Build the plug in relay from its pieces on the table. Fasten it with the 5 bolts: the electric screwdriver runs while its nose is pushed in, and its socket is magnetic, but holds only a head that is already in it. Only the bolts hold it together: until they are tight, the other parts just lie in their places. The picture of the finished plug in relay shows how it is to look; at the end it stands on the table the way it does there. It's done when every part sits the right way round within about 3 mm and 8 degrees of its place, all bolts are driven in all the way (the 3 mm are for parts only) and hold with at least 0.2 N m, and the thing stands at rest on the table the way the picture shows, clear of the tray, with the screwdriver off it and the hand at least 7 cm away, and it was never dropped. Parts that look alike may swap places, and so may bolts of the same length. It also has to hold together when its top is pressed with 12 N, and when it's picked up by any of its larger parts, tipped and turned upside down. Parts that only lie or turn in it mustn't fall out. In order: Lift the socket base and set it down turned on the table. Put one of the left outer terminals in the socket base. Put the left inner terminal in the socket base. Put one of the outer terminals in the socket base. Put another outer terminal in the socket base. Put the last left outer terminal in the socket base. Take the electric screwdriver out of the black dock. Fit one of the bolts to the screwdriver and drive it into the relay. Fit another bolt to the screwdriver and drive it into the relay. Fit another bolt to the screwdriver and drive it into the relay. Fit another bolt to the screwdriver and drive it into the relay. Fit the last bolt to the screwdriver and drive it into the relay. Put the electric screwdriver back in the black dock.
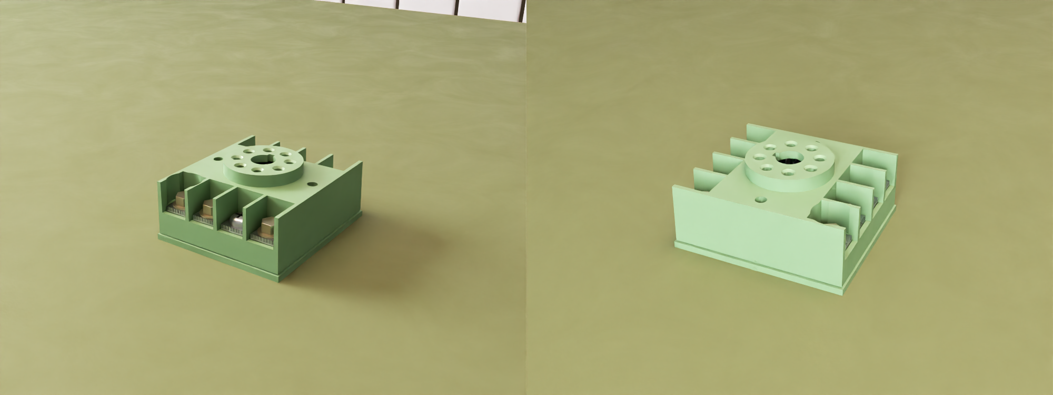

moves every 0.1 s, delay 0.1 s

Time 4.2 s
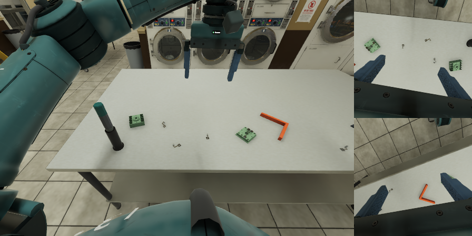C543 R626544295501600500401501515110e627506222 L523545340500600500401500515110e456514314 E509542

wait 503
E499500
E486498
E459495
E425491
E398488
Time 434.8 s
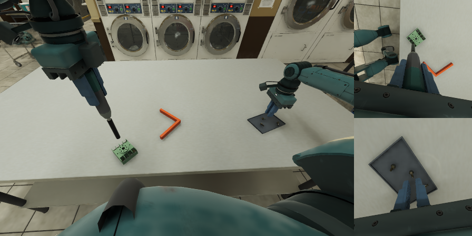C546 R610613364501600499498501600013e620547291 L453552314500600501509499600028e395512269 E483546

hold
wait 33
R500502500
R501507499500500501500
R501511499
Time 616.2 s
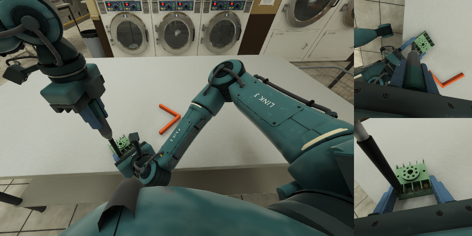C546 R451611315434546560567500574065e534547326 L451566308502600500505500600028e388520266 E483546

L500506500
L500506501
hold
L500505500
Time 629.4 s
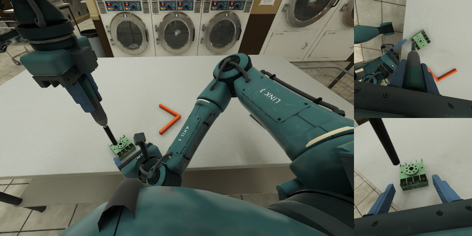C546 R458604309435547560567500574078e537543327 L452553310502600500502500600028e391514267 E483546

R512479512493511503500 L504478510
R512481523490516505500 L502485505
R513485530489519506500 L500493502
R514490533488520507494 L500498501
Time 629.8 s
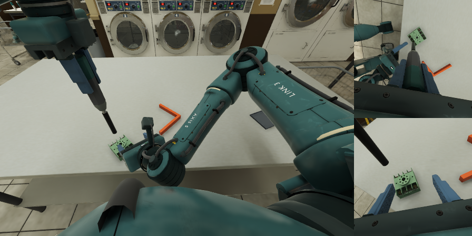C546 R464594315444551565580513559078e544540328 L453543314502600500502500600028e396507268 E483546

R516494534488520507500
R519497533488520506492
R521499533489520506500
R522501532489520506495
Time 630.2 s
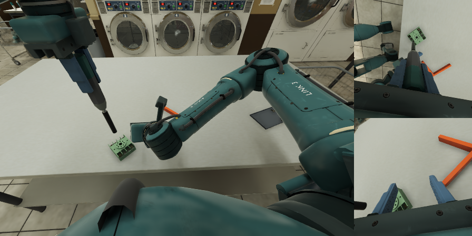C546 R472592330459558570591530528067e555540329 L453543314502600500502500600028e396507268 E483546

R524502531489519506500
R526502530490519506495e523500497
R527503528490519506500
R529504528490520506496
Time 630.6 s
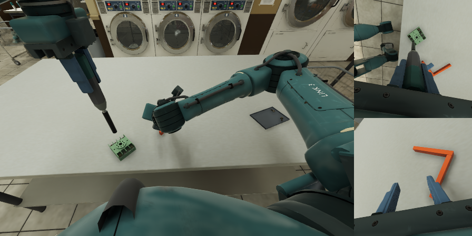C546 R481593342473566570592539499057e566542328 L453543314502600500502500600028e396507268 E483546

R532505526490520506500
R533505523491519506495
R534505523491519506500
R534505522491519506495
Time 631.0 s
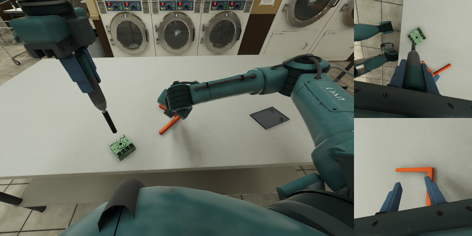C546 R497595355488575565581545462048e576543326 L453543314502600500502500600028e396507268 E483546

R535506520491519506500
R535508518492518506495e521500491
R537508516493518506500
R538507514493519506496
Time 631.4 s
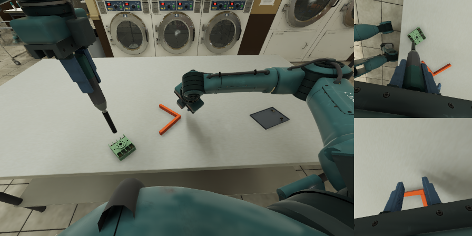C546 R512598364498583556561545435038e586544322 L453543314502600500502500600028e396507268 E483546

R538507512493519506500
R539507511493519506495
R540506511493519506500
R539505510493518506495
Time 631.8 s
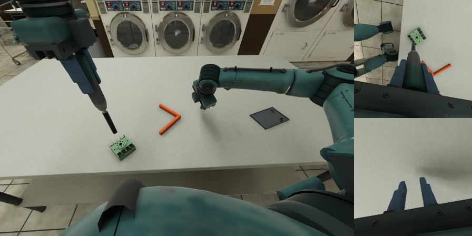C546 R530602369505589546535542416029e596545317 L453543314502600500502500600028e396507268 E483546

R540504509494519507500
R540503507495519507495
R540503506495519506500
R541504506495519506495e515496487
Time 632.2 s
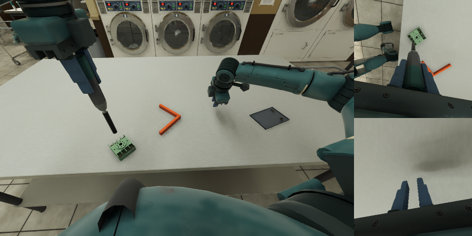C546 R547603373507593536505536407019e604546311 L453543314502600500502500600028e396507268 E483546

R541503505495519506500
R541501503496519507500
R541501501496519507500
R542500501496519507500
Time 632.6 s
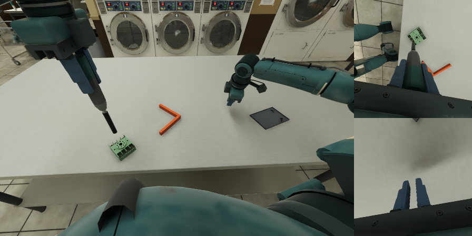C546 R566604375507596527474528408014e610545304 L453543314502600500502500600028e396507268 E483546

R541498501497519507500
R540496500498519507500
R539495499498519507500
R539495498498519507500
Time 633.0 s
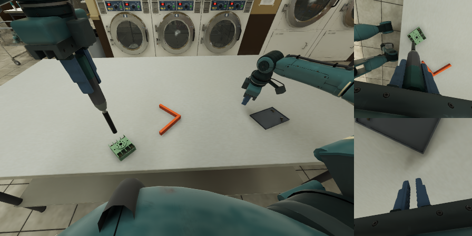C546 R582604375503597522449521416014e616544298 L453543314502600500502500600028e396507268 E483546

R539494498499520507500
R539493497499520508500
R538492497500519508500
R537493498501519508500
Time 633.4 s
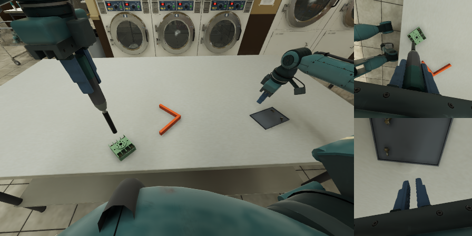C546 R601601374497598519422510438014e620543291 L453543314502600500502500600028e396507268 E483546

R535497497501518508500
R530502496501516507500
R521509498501511505500
R511514500501506503500
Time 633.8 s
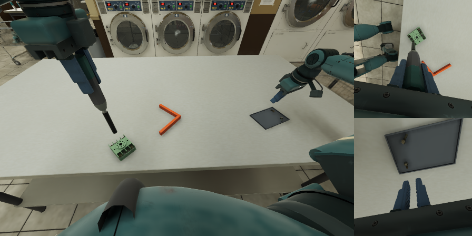C546 R615600373491597522408501460014e623542286 L453543314502600500502500600028e396507268 E483546

R505515500 L500499500
R502512500
R500507500
hold
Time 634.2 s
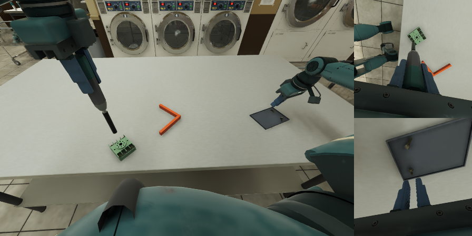C546 R617606373490597523407500463014e624542285 L453543314502600500502500600028e396507268 E483546

hold
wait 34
R500502500
R499507500
R499511500
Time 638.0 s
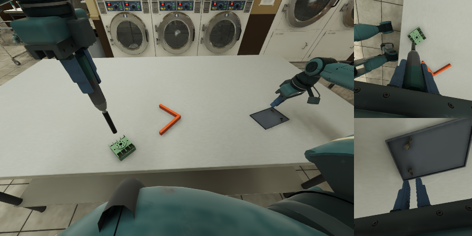C546 R617606373491597523407500463014e624542286 L453543314502600500502500600028e396507268 E483546

R500511500500501499500
R500509500
R500507500500500499500
R501505500
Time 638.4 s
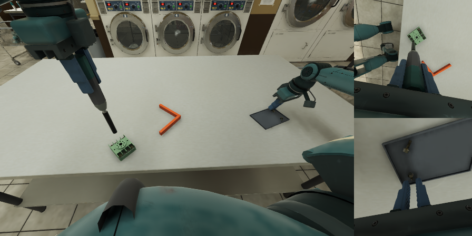C546 R617611373492597523407501464014e623543286 L453543314502600500502500600028e396507268 E483546

R501504500
R501503500
R500502500
R500501500
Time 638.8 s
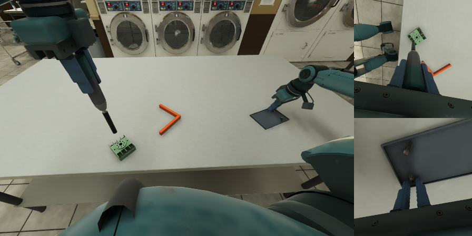C546 R617613373492597523407501464014e623544287 L453543314502600500502500600028e396507268 E483546

hold
R500500500500500500487
R500500500
hold
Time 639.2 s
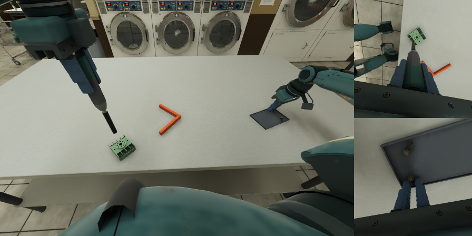C546 R617613373492597523407501464007e623544287 L453543314502600500502500600028e396507268 E483546

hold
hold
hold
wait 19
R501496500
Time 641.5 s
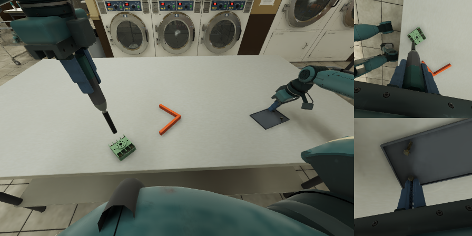C546 R617613373492597523407501464004e623544287 L453543314502600500502500600028e396507268 E483546

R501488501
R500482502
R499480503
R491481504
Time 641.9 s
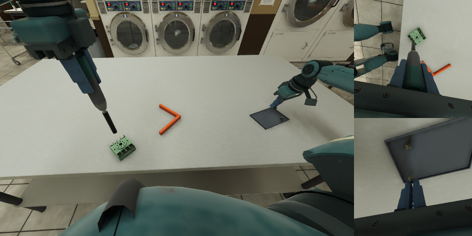C546 R617608373492597523407501464004e623543286 L453543314502600500502500600028e396507268 E483546

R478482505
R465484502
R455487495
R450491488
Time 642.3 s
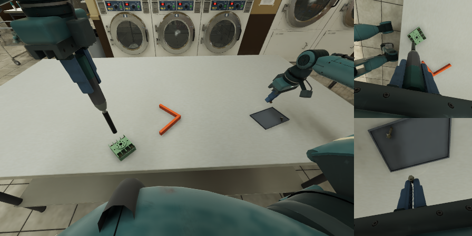C546 R606600374492597523407501464004e622542288 L453543314502600500502500600028e396507268 E483546

R451495484
R451498483
R452499483e498498505
R452500482
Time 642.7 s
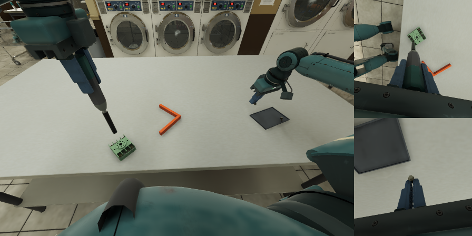C546 R584598368493597523407502464004e623542288 L453543314502600500502500600028e396507268 E483546

R452501481500499500500
R455502480501495500500
R457500482502490500500
R461499483504485499500e495499509
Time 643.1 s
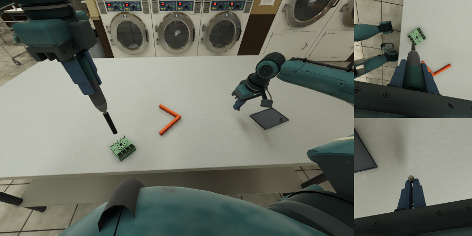C546 R563599359492597524409502459004e620543291 L453544314502600500502500600028e396507268 E483546

R464500484505480499500
R467500486506477499500
R469501486507475498500
R470500488508475497500
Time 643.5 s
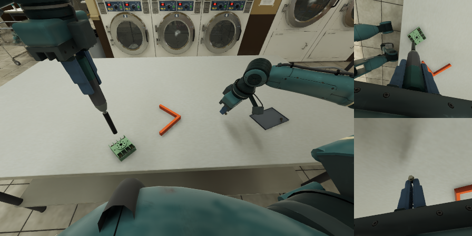C546 R548599353486595529426509434004e618544294 L453544314502600500502500600028e396507268 E483546

R472500489509474497500
R473501489510473497500
R474501488510474496500
R475501489511474495500e495499508
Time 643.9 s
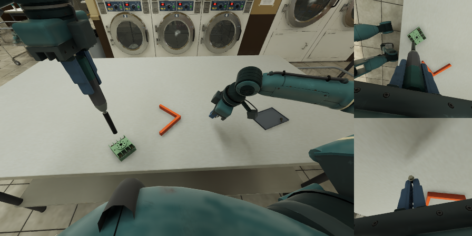C546 R535599348478591535458523412004e616545297 L453544314502600500502500600028e396507268 E483546

R476501490512473495500
R477500491512474495500
R477501490512474494500
R477501491513474494500
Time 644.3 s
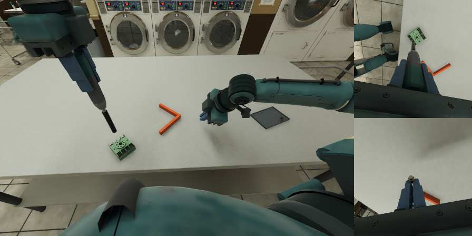C546 R525598343470586540498541409004e614544301 L453543314502600500502500600028e396507268 E483546

R477500491514474494500
R478500491515475493500
R479500490516476493500
R478500490516476493500
